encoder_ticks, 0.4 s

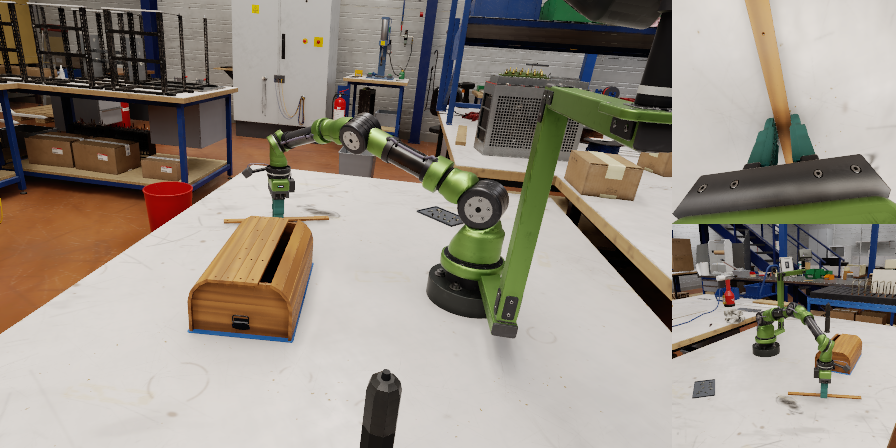R joints 20 67 -24 46 -1 84 93, 516 -288 17, -1 0 -100, 42 -91 0, 21. Camera 163 890 493, 14 -92 -37, -98 -18 7
2276,2808,1778,2572,2034,3002,3106,21

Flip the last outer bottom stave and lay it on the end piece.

2249,2724,1792,2614,1982,3047,2973,20
